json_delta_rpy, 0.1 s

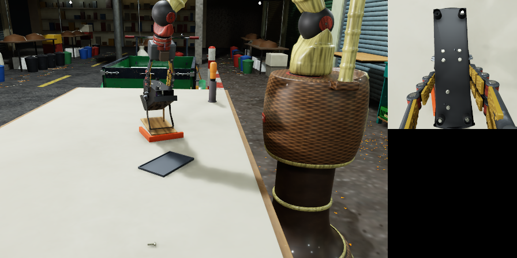R 627 85 170, 13 -32 -94, -93 -37 0, 66. Base. Camera 454 1289 400, 3 -95 -31, -100 -3 1

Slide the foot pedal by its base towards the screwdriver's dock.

{"arm": {"position": {"x": -0.4, "y": -3.5, "z": 0.3}, "grip": 0.38}}
